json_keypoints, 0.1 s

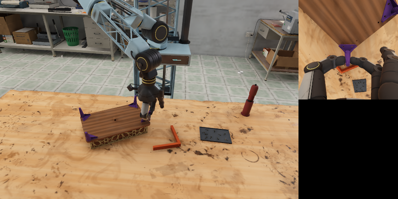R 616 12 110, 1 3 -100, -96 28 0, 9, tips 0 -18 158, 30 101 174, 0 14 160, -30 99 174. Camera 1359 60 702, -83 -6 -56, -8 100 2
{"arm": {"points": [615.4, 8.1, 230.3, 630.2, 7.8, 110.4, 602.7, 16.0, 110.4], "thumb": [0.0, -18.5, 157.8], "index": [30.3, 100.6, 173.6], "middle": [0.0, 13.5, 159.8], "ring": [-30.3, 99.5, 173.5]}}

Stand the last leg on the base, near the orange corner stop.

{"arm": {"points": [615.5, 8.1, 229.2, 626.1, 9.1, 109.2, 606.9, 14.8, 109.3], "thumb": [0.0, -16.2, 156.6], "index": [30.3, 101.0, 173.4], "middle": [0.0, 8.7, 157.6], "ring": [-30.3, 99.6, 173.4]}}
